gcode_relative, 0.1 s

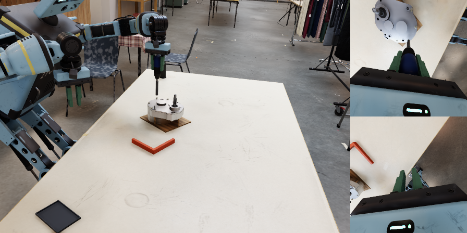R 426 -381 996, 0 0 -100, -70 -71 0, 18. L 612 91 1006, 0 0 -100, -100 10 0, 34. Base. Camera 945 -1301 1446, -15 89 -44, 98 19 5

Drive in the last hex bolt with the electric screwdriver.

T2 G91 G1 X-0.4 Y0.0 Z-0.5 A0.0 B0.0 C0.0 S0.3
